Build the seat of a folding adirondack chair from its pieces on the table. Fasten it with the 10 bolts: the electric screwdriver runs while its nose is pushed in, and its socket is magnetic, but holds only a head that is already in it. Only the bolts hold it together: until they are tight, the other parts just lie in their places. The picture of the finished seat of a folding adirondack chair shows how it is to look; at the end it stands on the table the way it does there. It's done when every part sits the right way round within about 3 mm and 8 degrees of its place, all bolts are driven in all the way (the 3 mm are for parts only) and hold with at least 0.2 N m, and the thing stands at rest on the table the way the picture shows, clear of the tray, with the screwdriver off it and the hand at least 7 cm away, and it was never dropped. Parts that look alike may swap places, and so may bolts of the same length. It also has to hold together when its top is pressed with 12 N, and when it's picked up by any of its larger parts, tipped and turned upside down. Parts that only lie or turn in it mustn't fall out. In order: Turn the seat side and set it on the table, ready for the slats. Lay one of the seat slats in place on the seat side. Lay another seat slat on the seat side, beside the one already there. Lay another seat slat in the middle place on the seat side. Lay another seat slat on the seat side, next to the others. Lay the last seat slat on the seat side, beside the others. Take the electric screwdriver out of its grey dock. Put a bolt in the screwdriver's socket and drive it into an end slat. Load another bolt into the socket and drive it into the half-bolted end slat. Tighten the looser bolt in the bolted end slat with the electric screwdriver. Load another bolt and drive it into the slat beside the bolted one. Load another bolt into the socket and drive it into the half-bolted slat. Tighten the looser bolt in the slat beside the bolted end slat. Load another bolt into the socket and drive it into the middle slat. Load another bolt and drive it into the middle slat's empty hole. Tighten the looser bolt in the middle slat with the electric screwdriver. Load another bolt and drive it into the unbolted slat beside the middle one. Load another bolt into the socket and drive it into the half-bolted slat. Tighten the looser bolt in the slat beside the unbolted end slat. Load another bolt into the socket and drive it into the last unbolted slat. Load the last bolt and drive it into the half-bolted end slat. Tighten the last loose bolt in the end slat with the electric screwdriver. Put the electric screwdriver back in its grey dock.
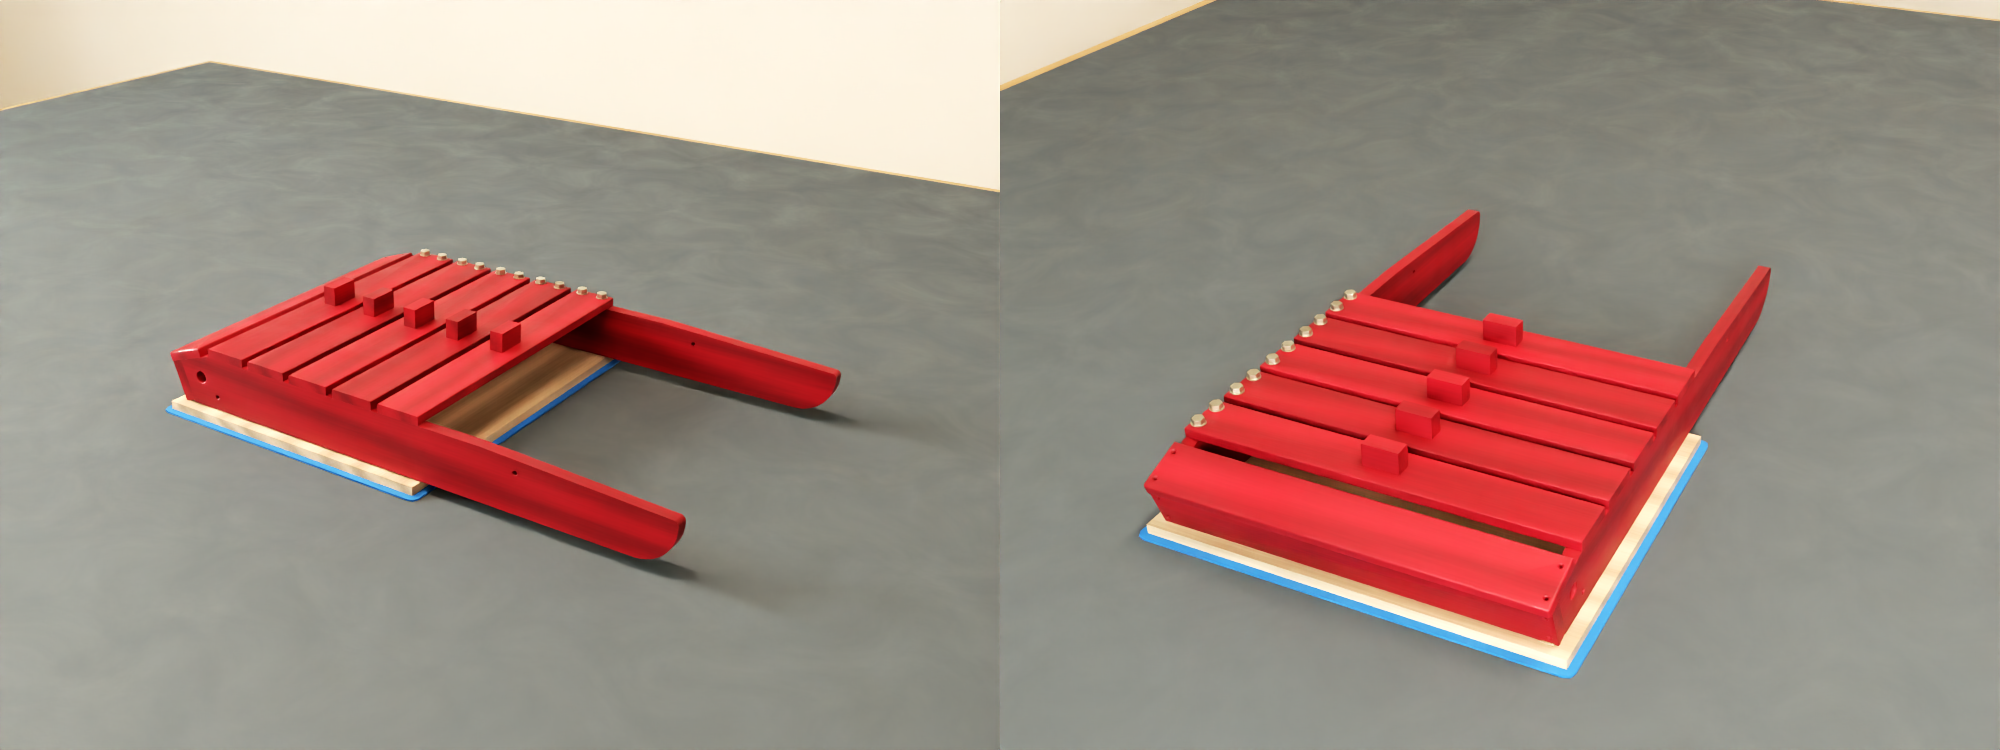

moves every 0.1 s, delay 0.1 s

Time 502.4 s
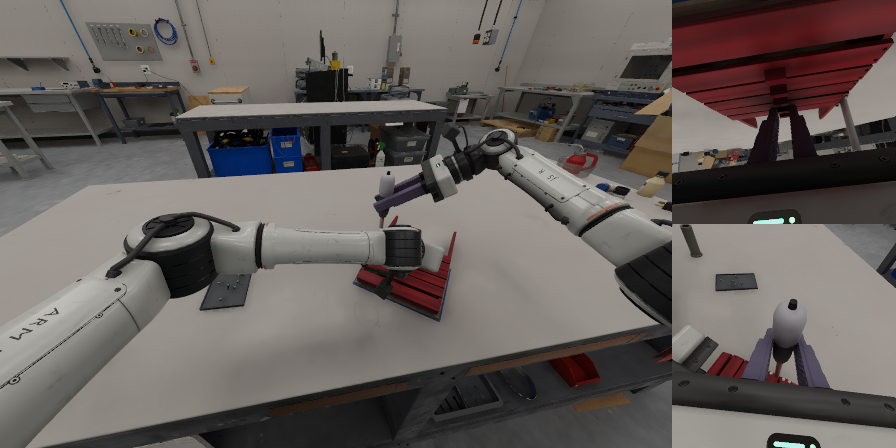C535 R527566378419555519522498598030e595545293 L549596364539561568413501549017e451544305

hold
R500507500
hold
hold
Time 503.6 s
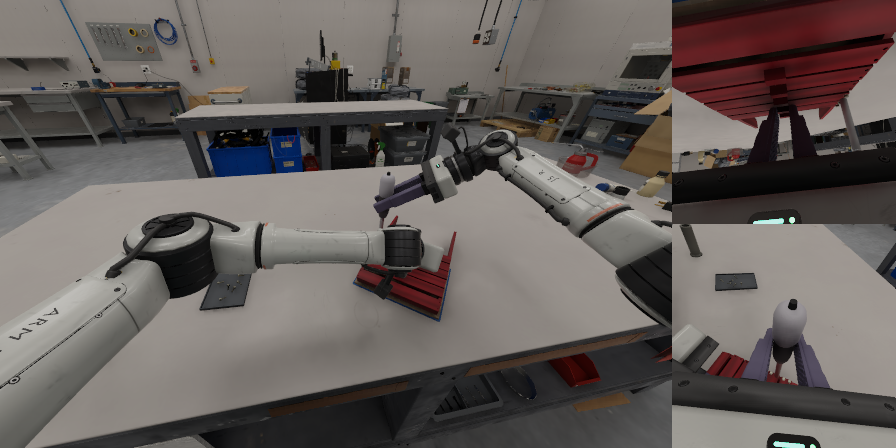C535 R527566378419555519522498598030e595545293 L549596364540561568413502549017e450544305

hold
hold
R500506500
hold
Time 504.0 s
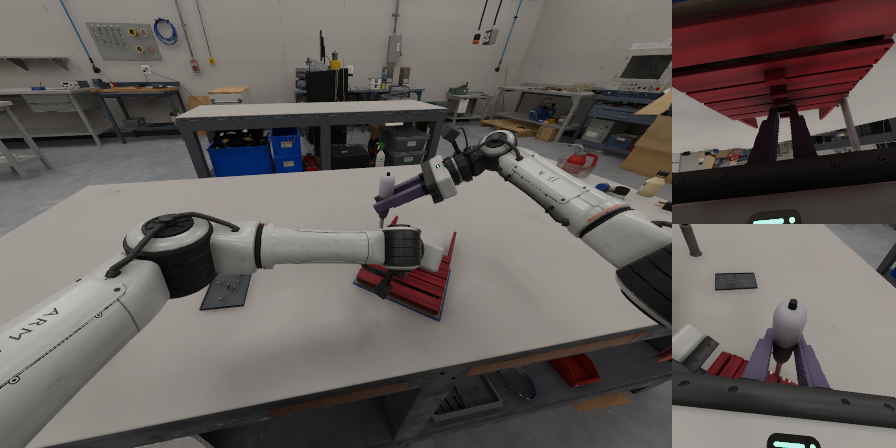C535 R527567378419555520522498598030e595545293 L549596364540561568413502549017e450544305

hold
hold
hold
hold
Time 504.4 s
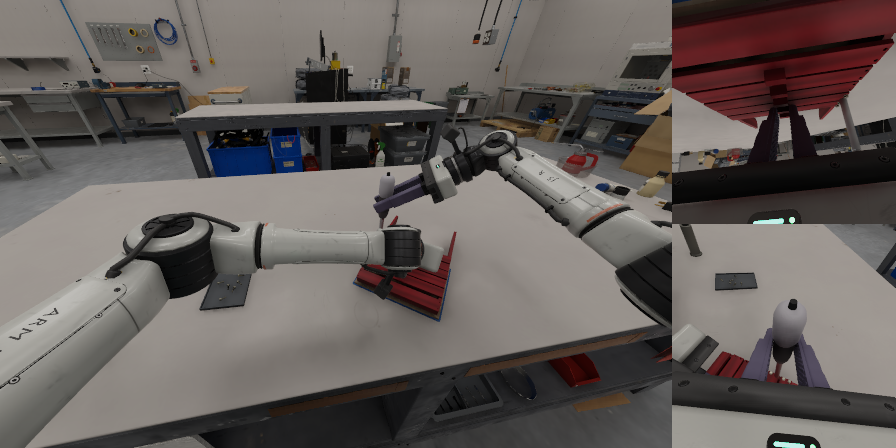C535 R527567378419555519522498598030e595545293 L549596364540561568413502549017e450544305

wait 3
R500505500 L501499500
R500503500
R500501500
R499501500
hold
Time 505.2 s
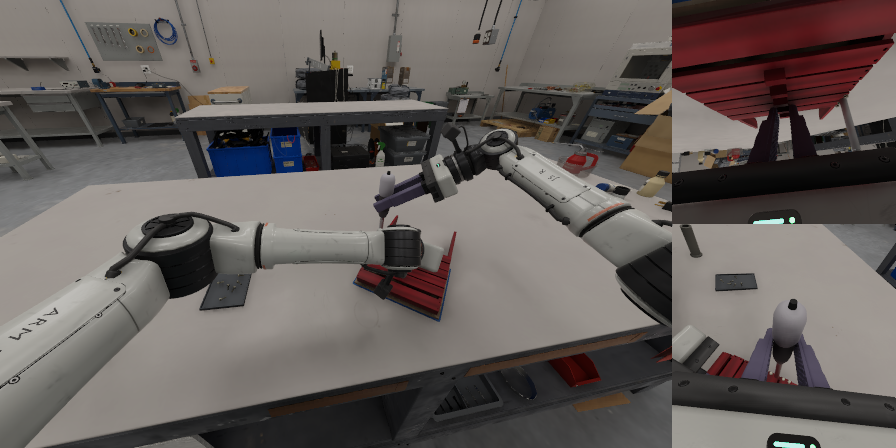C535 R527566378419555519522498598030e595545293 L549596364540561568413502549017e450544305

R500502500
hold
hold
hold
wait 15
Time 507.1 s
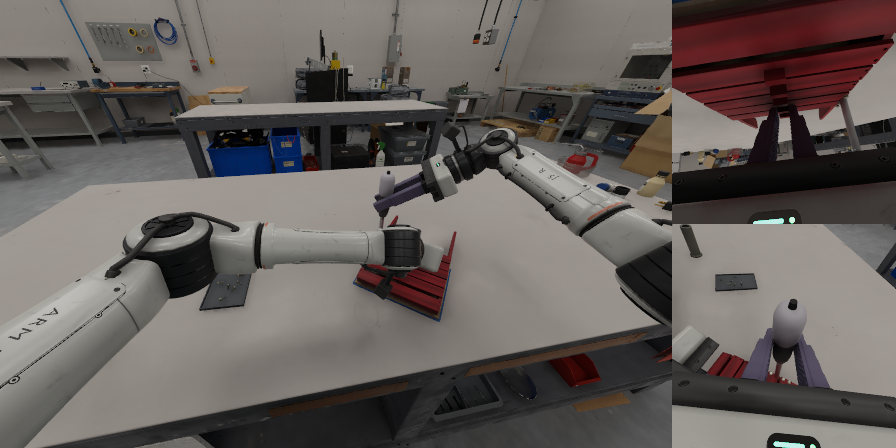C535 R527566378419555519522498598030e595545293 L549596364540561568413502549017e450544305

hold
hold
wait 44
L500499500500501499515
L500499500500501499513
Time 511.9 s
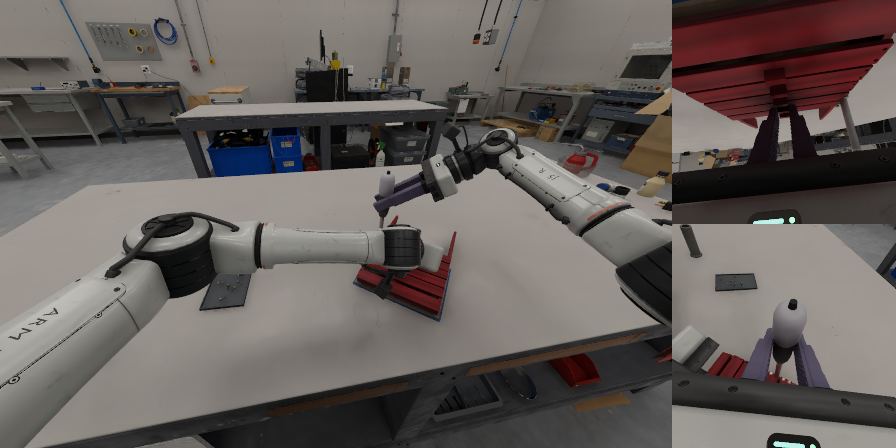C535 R527566378419555519522498598030e595545293 L549596364540562568413502549017e450544305

hold
L501499500500500500500
L500500500
hold
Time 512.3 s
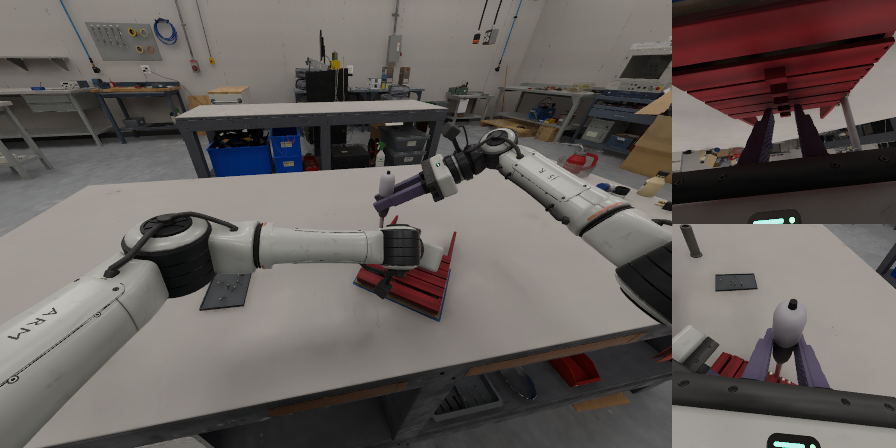C535 R527566378419555519522498598030e595545293 L549596363541561568413502550030e450544305

R498503500500500498500 L498499500
R496503500500500496500 L496494498
R492504500500500492500 L489487495499500500500
R487506500500500488500 L479483491498500501500
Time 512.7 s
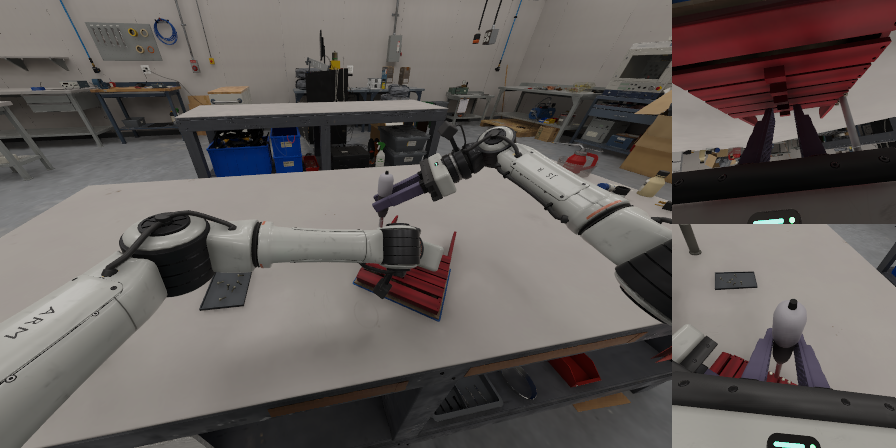C535 R526566378420557519522497598030e594544294 L548595363540561568413502550030e449543305

R484508500500500485500 L468485489496499502500
R483509500499500483500 L459490488494499503500
R483510501499500483500 L453495488493499503496
R485511500500500484500 L450499489492499504500
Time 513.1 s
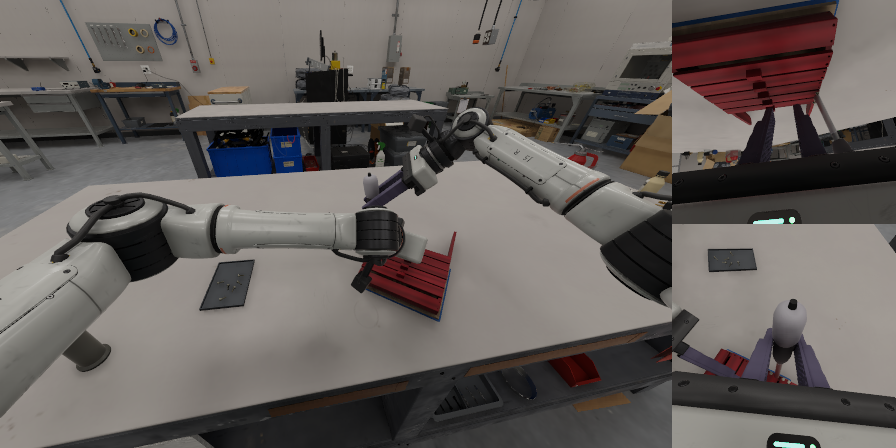C535 R519567378435573519521493598030e587537297 L535588358538566565413503549030e436538306

R488509500500500487500 L449502490491499504492
R492506500500500491500 L449503490490498504500
R496501500 L449504490490498505496
R500494500500500501500 L449504490490498505500
